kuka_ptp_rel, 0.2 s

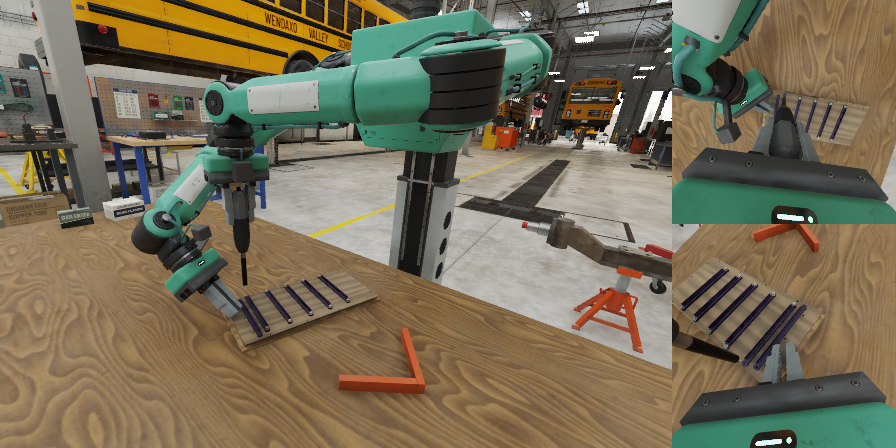R joints 57 22 -82 55 -65 70 -100, 615 -67 791, -33 63 -70, 89 46 0, 7. L joints 78 4 -91 81 -101 87 -29, 564 -99 965, 0 1 -100, -96 29 0, 30. Torso joints 724. Base. Camera 887 406 1155, -74 -59 -33, -64 77 4

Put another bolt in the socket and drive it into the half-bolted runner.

R: GRIP(8.7)
L: GRIP(19.8)
